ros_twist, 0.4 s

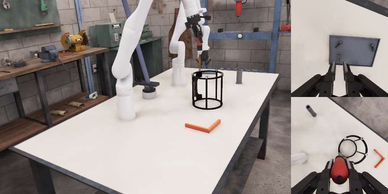R 335 77 383, 22 16 -96, 60 -80 0, 31. L 122 684 62, 0 0 -100, 95 30 0, 18. Camera 917 -1345 588, -54 77 -34, 83 55 -8

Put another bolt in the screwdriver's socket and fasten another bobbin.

right_twist: {linear: {x: 0.000, y: -0.001, z: -0.015}, angular: {x: 0.00, y: 0.00, z: 0.00}}
right_gripper: {position: 0.001}
left_twist: {linear: {x: 0.000, y: 0.000, z: 0.000}, angular: {x: 0.00, y: 0.00, z: 0.00}}
left_gripper: {position: 0.018}
